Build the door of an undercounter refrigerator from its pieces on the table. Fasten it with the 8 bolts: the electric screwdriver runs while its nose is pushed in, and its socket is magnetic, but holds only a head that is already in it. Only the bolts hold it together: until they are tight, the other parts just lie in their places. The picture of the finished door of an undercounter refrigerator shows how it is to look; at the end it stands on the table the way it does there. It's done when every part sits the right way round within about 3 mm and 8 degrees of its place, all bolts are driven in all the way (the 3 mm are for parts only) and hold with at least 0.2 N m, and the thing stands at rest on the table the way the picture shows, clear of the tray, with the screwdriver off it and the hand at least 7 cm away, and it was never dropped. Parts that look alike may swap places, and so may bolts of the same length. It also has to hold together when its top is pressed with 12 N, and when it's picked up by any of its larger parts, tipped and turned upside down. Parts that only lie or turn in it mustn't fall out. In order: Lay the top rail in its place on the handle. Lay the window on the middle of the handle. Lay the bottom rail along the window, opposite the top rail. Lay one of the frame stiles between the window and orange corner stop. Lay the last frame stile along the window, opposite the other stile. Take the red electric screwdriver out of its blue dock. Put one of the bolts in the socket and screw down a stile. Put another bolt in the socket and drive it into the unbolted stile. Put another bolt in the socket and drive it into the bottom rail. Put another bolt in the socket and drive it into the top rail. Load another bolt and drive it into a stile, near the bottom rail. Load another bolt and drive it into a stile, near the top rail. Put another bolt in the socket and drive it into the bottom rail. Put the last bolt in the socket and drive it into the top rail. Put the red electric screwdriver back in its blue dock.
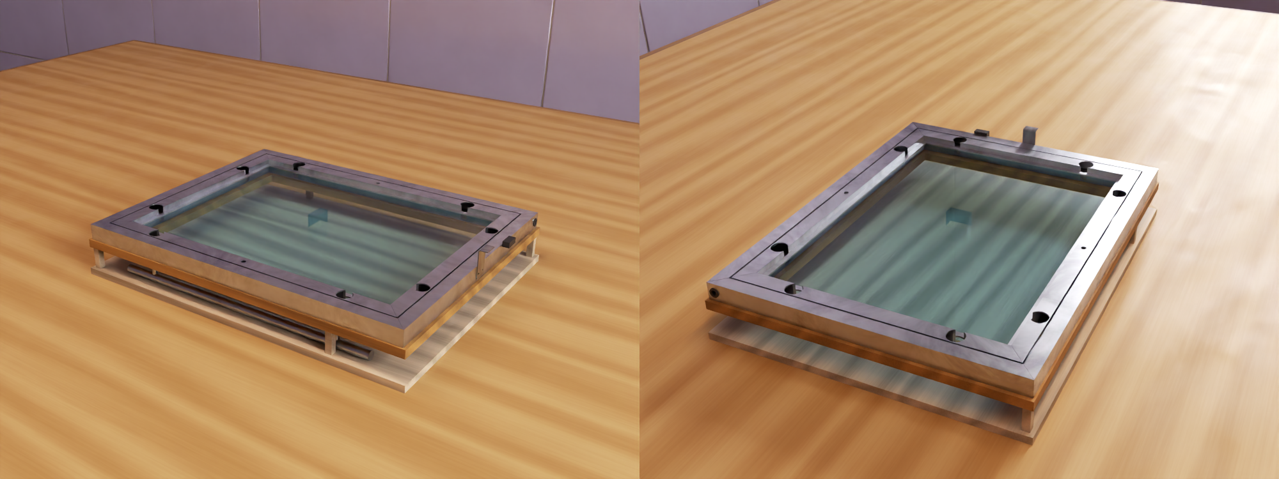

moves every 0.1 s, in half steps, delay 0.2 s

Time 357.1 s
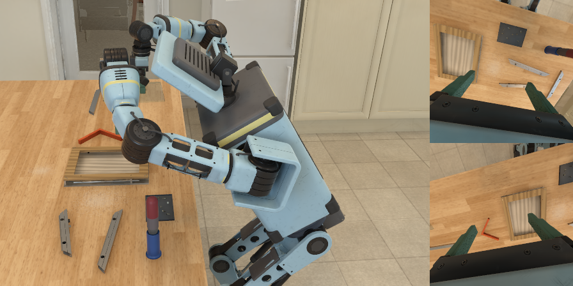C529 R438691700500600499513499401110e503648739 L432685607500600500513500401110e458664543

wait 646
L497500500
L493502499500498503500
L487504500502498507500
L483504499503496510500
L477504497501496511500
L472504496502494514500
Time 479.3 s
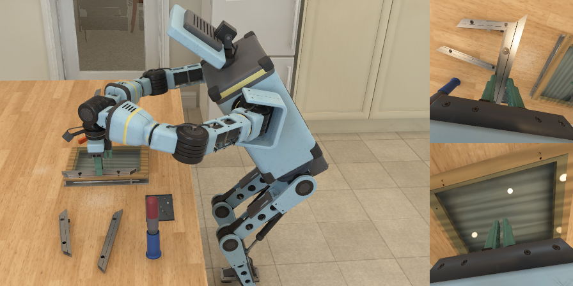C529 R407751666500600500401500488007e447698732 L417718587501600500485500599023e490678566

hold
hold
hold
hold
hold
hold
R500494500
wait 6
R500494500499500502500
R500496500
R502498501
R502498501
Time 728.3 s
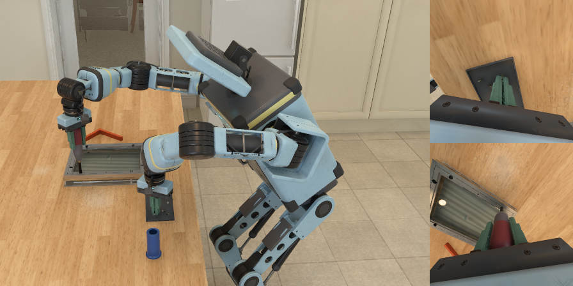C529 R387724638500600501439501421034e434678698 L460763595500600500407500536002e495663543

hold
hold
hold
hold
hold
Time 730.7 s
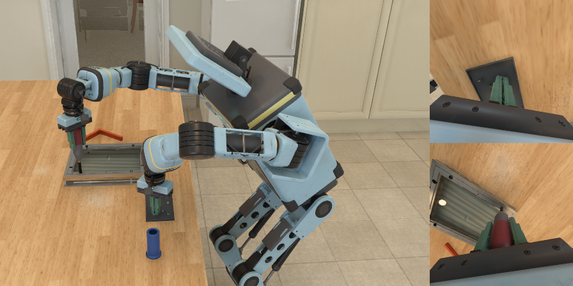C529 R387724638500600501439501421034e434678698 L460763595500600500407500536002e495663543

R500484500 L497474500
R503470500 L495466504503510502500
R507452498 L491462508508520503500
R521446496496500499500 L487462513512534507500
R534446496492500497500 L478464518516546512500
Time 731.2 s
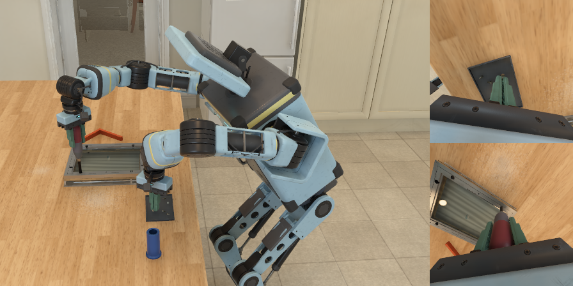C529 R387721638500600500439500421034e434677698 L460758596499600501408499539002e497661542

R551450496488500496500 L472472524518560519500
R568454494485500493500 L467478530522572524500
R585460492479500491500 L465482531522578530500e510534467
R594466490477500490500 L465482529520580533500
R594476490477500490500 L465482531518578539500
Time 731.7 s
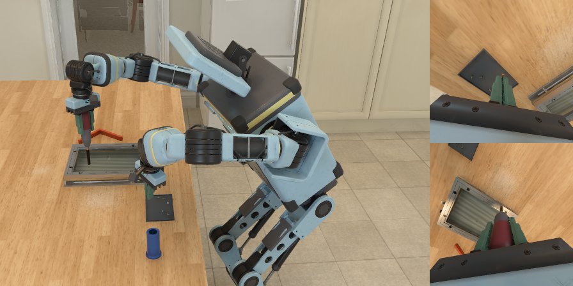C529 R399707637503600491439495421034e435672705 L453749601491598519438479576002e500664534

R587490492480500490500 L467486533517576543500
R572496492482500491500 L464484530516574548500
R557502491486500492500 L465486529514572551500
R537508491491500495500 L465488529511568557500
R521510493 L465490529511566561500
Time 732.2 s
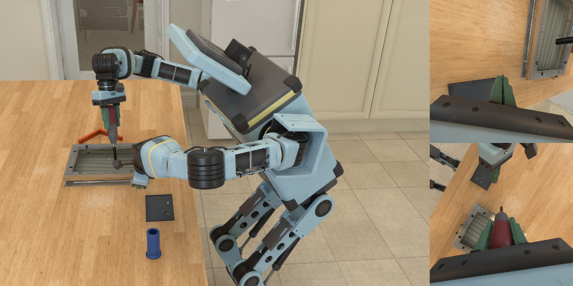C529 R422702634510595472438484423034e437674719 L444745610480587546515456589002e502677527

R508510496498500499500 L465490529508560562500
R502508497 L468490528506554561500
R501506498 L473492525507546553500
L480494520506536545500
L486494512503524532500
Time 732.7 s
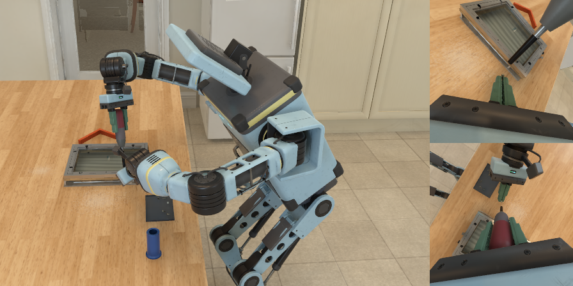C529 R427705632512594468438482424034e437677721 L435742618471568568580478556002e504694525

R500496500 L492496507501514521500
L498498503501508511500
hold
L500500500
hold
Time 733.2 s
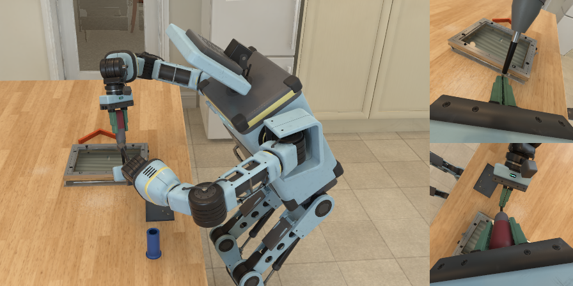C529 R427705632512594468438482424034e437677721 L431741621469557576593500538002e504703527

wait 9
R500500500
R500504497
R500506497
R498504499
R500502500
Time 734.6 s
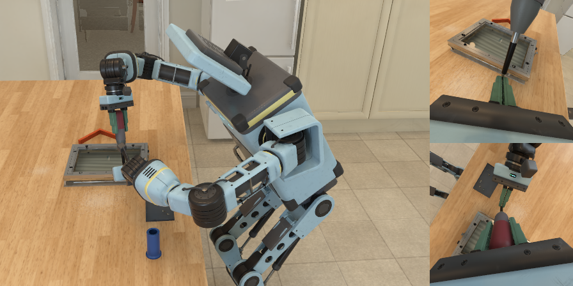C529 R427706632512594468438482424034e437677721 L431741621469557576593500537002e504703527

R500502500
R500500500502516494500
R500500500504538488500
R500498500507548485500
R500498500506552482500 L500498500
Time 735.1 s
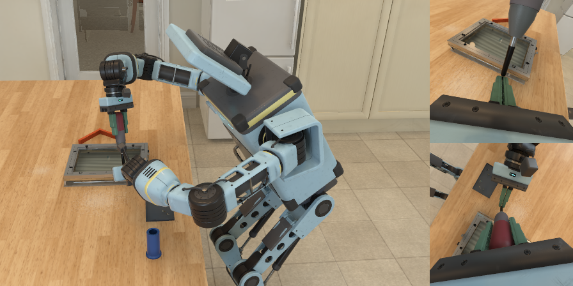C529 R427707632513594468434484427034e437678721 L431741621469557576593500537002e504703527

R501498498506552482500
R501498498508552483500
R501498498508550483500e503488500
R500498500506550482500
R500498500506552482500
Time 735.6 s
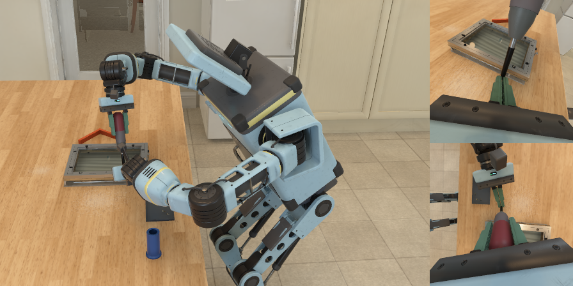C529 R427707631512594468406500465034e437677721 L431740621469557576593500537002e504703527

R498494499506552482500
R500498500508552481500
R500498500508552481500
R499498502506550482500e503488502
R499498502506550482500
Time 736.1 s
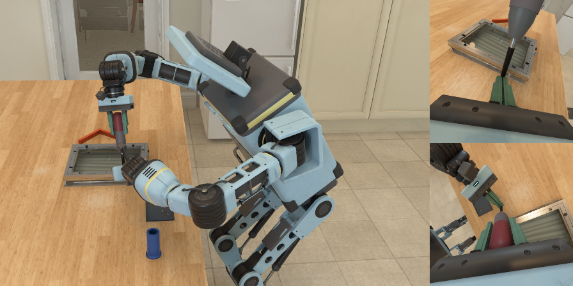C529 R427707631512594469403517514034e437675721 L431740621469557576593500537001e504704526

R499498502506552482500
R500496500506552482500
R500498500505536486500
R500498500502514494500
hold
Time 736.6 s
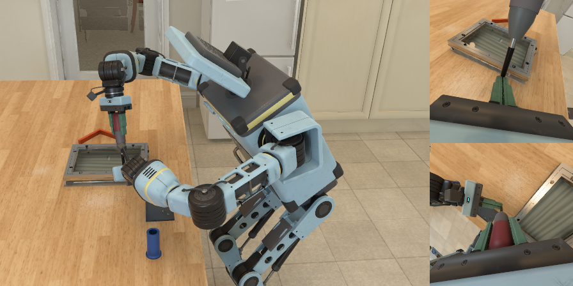C529 R426707631512594468425530559034e438672722 L431740621469557576593500537001e504704526

hold
hold
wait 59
L500502500500500500514
L500502500500500500508
hold
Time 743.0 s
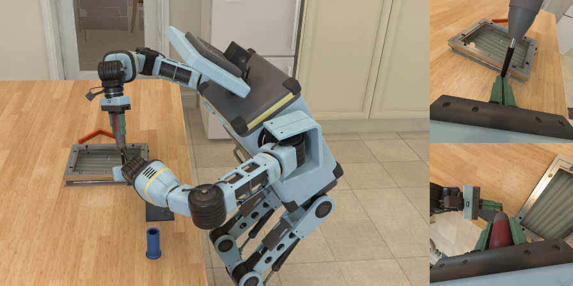C529 R426707631513594469429531564034e438672722 L431740621469557576593500537002e504704526

R502496501
R502494501
R499488504
R498482506
R500478510502500501500 L506500499498498496500
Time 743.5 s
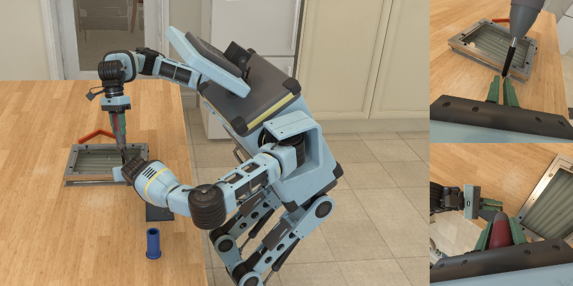C529 R426707631513594469429531564034e438672722 L431741621469557576593500537009e504704526

R505478516505500504500 L512502494495494491500
R515484529509500505500 L524504486490486480500
R525490540514500505500 L536510477485478471500
R533504549519500508500 L549512472478470460500
R541514555524500508500 L563516465472462451500
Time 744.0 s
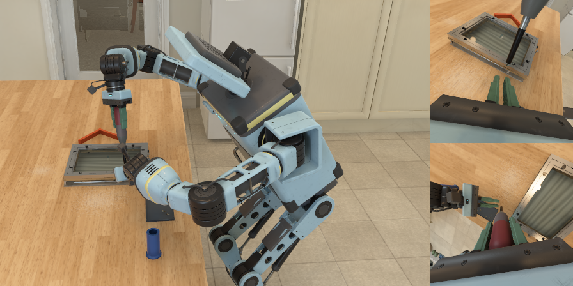C529 R427702635511595472429527565034e439670723 L434741619470563572590494542009e504700525

R543524556525500510500 L570518458469452448500
R539530551523500510500 L574520456465444447500
R534534541518500506500e508496516 L577524456460440451500
R525536532514500505500 L576528455458440457500
R515532519509500505500 L569532457461444465500e481454534
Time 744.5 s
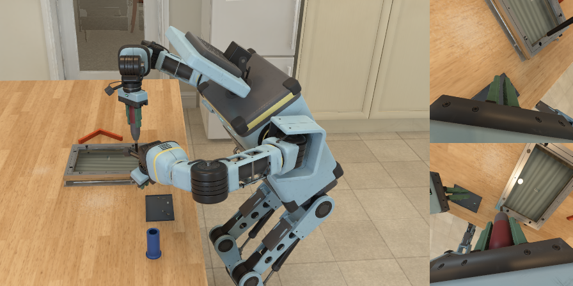C529 R438707649502600492427507568034e442668729 L451746609480588542559476577009e504681524

R507528508504500501500 L559536463466452471500
R502520501 L546534473473462479500
R500514500 L532532482480474487500
L519524489488486493500
R500500500 L508516496
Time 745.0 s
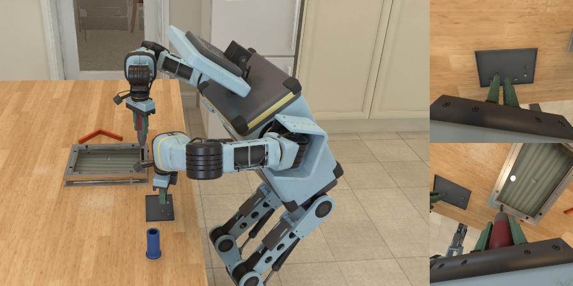C529 R442716654500600500427500569034e442669731 L467754599497600505510495599009e500670532

L503510500
hold
hold
hold
hold
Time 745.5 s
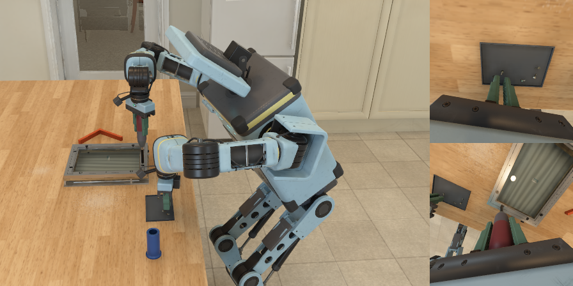C529 R441717654500600500427500569034e442670731 L470758598500600500504500600009e499672533

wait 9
R499500502
R499504502
R499508502
R499510502
R500508500
R500504500
R500502500
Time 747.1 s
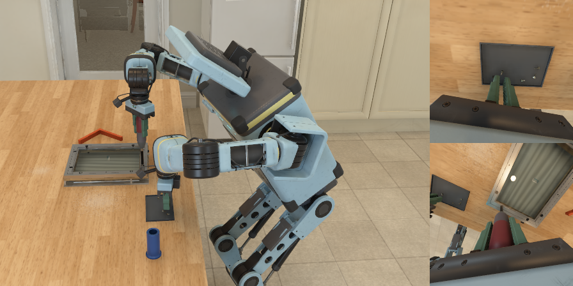C529 R441719654500600500427500569034e442671732 L470758598500600500504500600009e499672533

R500502500
R502504501
R502504501
R500504500
R500504500
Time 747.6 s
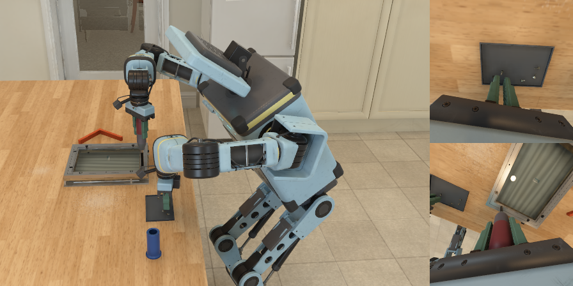C529 R441720655500600500427500569034e442671732 L470758598500600500504500600009e499672533

R500504500
R500504500
R500504500
R500504500
R500498500
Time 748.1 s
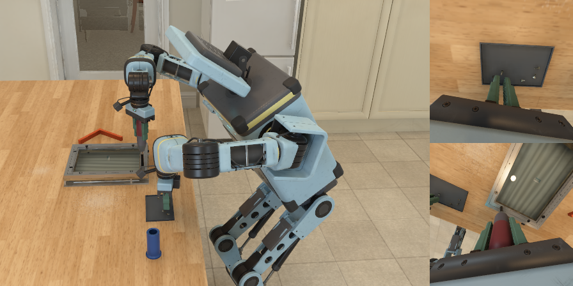C529 R441722655500600500427500569034e442672732 L470758598500600500504500600009e499672533

hold
hold
hold
hold
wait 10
L500500500500498500500
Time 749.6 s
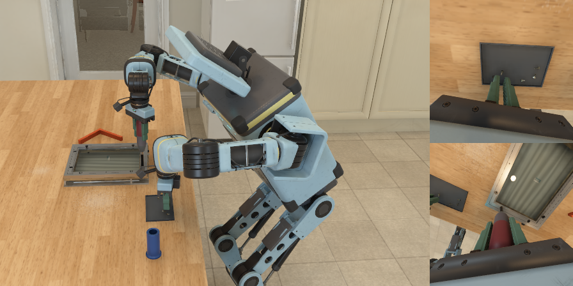C529 R441722655500600500427500569034e442672732 L470758598500600500504500600009e499672533

R500502500 L500500500500494500500
R500506500 L500502500500488500500
R498510499 L499502502500478500500
R498510499 L499502502500472500500
R500510500 L497504500500472500500
L497508500500476500500
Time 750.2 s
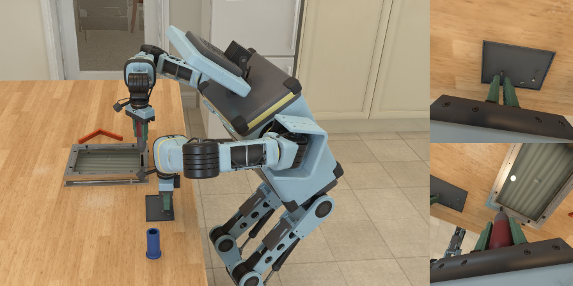C529 R441723655500600500427500569034e442673732 L470758598500600500491500600009e498672533

R500510500 L499512502500484500500
L499514502
L500516500500498500500
R500510500500500500500 L500514500
L500510500
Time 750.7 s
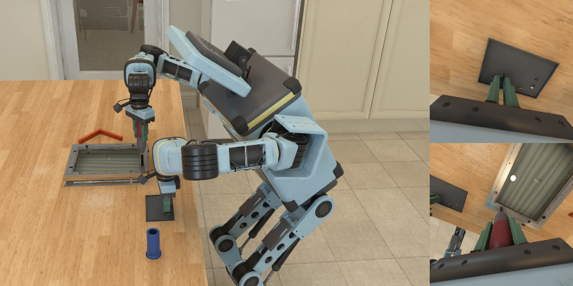C529 R441723655500600500427500569034e442673732 L469761598500600500476500597009e498673534

R500510500 L498506499
L498504499
R500512500
L498502499500500500497
hold
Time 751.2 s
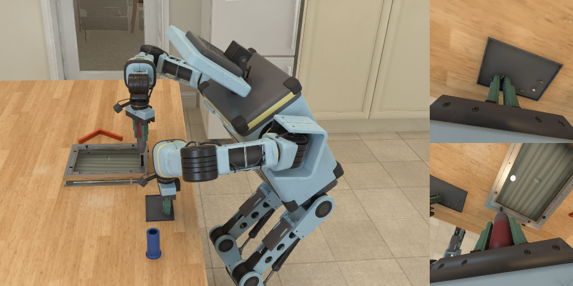C529 R441723655499600500427500569034e442673732 L469763598500600500476500597009e497675534

L498502499500500500497
hold
hold
hold
hold
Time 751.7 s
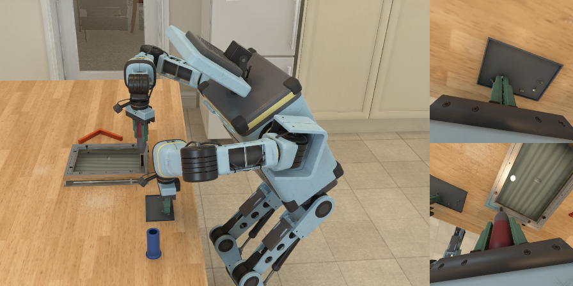C529 R441724654499600500427500569034e441673732 L469763598500600500476500597001e497675534

L500502500500500500504
hold
hold
hold
hold
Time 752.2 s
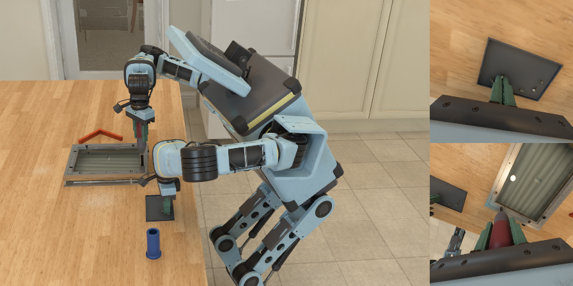C529 R441724654500600500427500569034e441673732 L469763598500600500476500597002e497675534

hold
hold
hold
hold
hold
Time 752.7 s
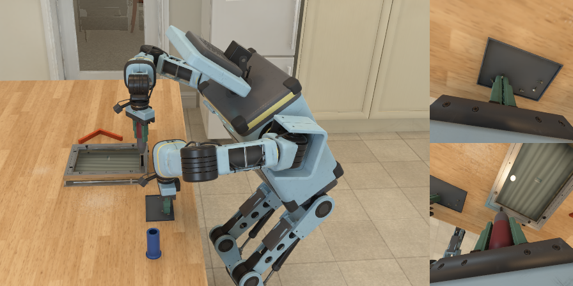C529 R441724654500600500427500569034e441673732 L469763598500600500476500597002e497675534

hold
hold
hold
hold
hold
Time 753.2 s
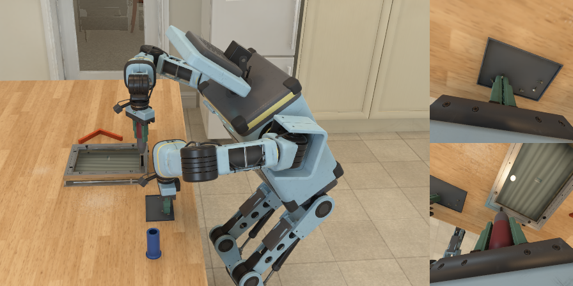C529 R441724654500600500427500569034e441673732 L469763598500600500476500597002e497675534

hold
hold
hold
hold
hold
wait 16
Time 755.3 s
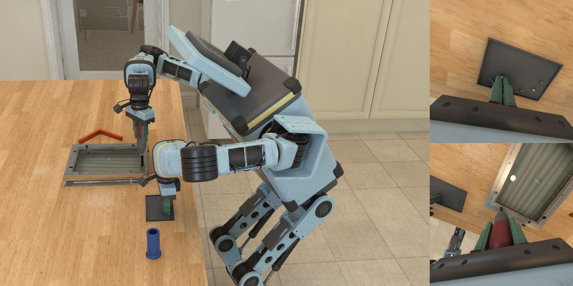C529 R441724654500600500427500569034e441673732 L469763598500600500476500597002e497675534

hold
hold
hold
hold
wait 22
R500506500
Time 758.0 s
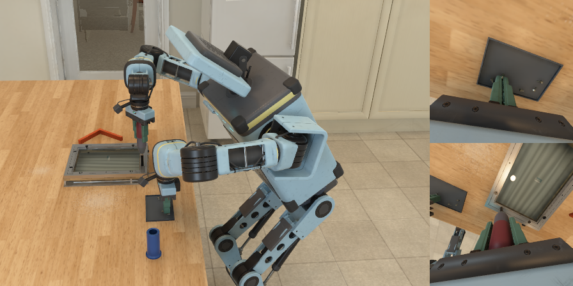C529 R441724654500600500427500569034e441673732 L469763598500600500476500597002e497675534

R500504500 L498498499
R499496502 L498490499
R499488502 L499480502
R499476502 L495470504502504501500
R498458499 L491462505506512502500e511478493
R495448491497500500500 L481458511512522507500
R488442480492500497500 L468460518519532512500
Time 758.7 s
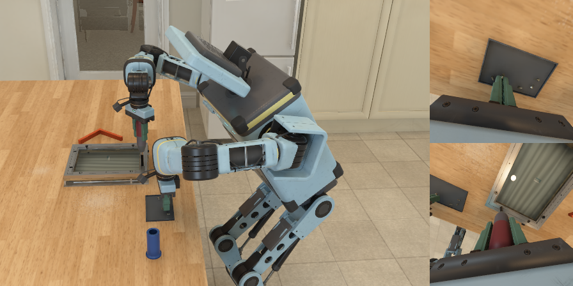C529 R441721655500600500427500569034e442672732 L469759598500600501477499597002e498673533

R476442466485500493500 L455466526525544520500
R466446453479500491500 L447472532530554526500
R460456444476500489500e493492479 L439474536533560533500
R457466441475500490500 L435474538533564539500
R461478447476500492500 L435476538531562545500
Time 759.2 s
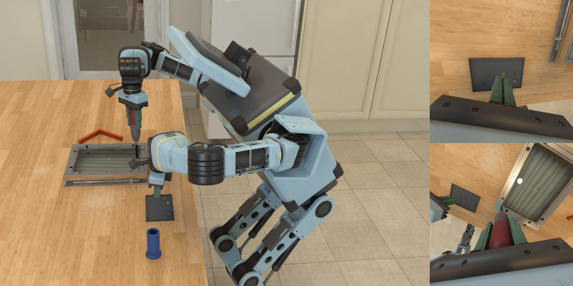C529 R436707648504599489428510568034e441669729 L459749604490597522513480597002e502674528

R467492454481500492500 L438482538529560551500
R477502464486500495500 L439484539527556554500
R490510477491500498500 L441484537525550555500
R497512488496502499500 L448486531521542552500
R501508493 L460490525517532543500
